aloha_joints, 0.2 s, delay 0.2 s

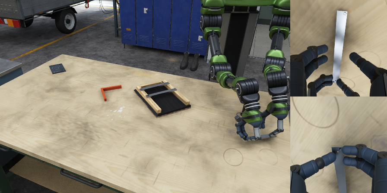R joints -5 53 58 10 -67 158, 828 -149 36, 12 -6 -99, -91 -41 -8, 10, tips 0 -13 129, 12 14 130, -12 14 131. L joints -22 60 49 -21 -76 -132, 785 -48 59, 3 -17 -99, 92 39 -4, 42, tips 0 30 145, 12 -29 147, -12 -29 146. Torso joints 380. Base. Camera 1652 -552 764, -85 -5 -53, -6 100 0
[-0.391, 1.050, 0.854, -0.371, -1.325, -2.299, 0.33, 0.000, 0.030, 0.145, 0.012, -0.029, 0.147, -0.012, -0.029, 0.146, -0.088, 0.924, 1.017, 0.166, -1.164, 2.766, 0.08, 0.000, -0.013, 0.129, 0.012, 0.014, 0.130, -0.012, 0.014, 0.131, 0.380, 0.000, 0.000, 0.000]

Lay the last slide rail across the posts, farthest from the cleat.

[-0.397, 1.044, 0.850, -0.387, -1.319, -2.284, 0.24, 0.000, 0.022, 0.143, 0.012, -0.022, 0.145, -0.012, -0.023, 0.145, -0.087, 0.925, 1.018, 0.167, -1.165, 2.767, 0.00, 0.000, -0.004, 0.124, 0.012, 0.008, 0.127, -0.012, 0.007, 0.127, 0.380, 0.000, 0.000, 0.000]
